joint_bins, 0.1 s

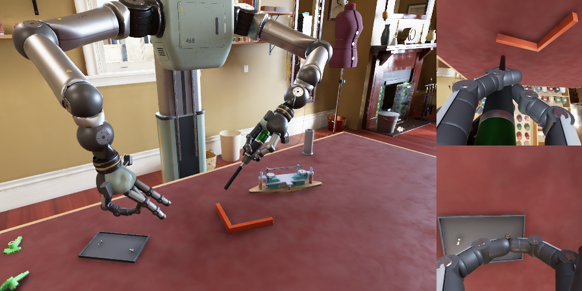R joints 64 67 -90 85 -63 4 52, 469 -432 838, -1 20 -98, 59 79 16, 0, tips 0 -8 127, 23 96 135, 0 5 129, -23 92 137. L joints 63 36 -88 97 -37 5 -38, 504 -50 928, 3 -75 -66, 100 2 2, 22, tips 0 10 145, 23 5 140, 0 -30 149, -23 2 142. Torso joints 821. Base. Camera 1122 -569 1256, -79 50 -35, 54 84 -2

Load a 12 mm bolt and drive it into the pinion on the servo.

125 127 133 127 128 133 155 0 128 128 128 128 128 128 128 128 128 128 128 128 127 121 124 123 138 130 127 15 128 128 128 128 128 128 128 128 128 128 128 128 126 128 128 128
